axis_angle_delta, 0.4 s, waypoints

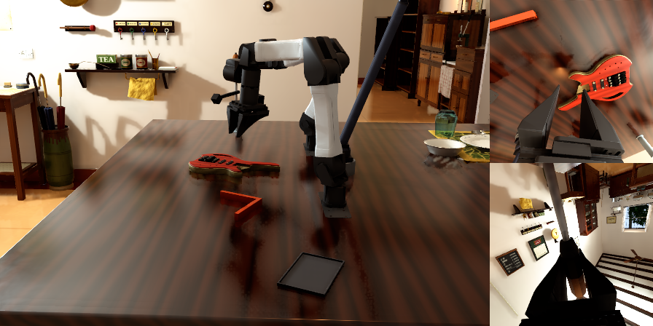R 388 -548 1031, 83 -56 -7, 56 83 -2, 27. L 351 116 922, 8 -6 -100, 60 -80 10, 40. Camera 263 1599 1262, 4 -96 -28, -100 -4 1

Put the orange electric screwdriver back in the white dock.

right position: -1.4 -4.5 -0.9; rotation: 0.07 0.10 -0.99 8.1; gripper: 1.7
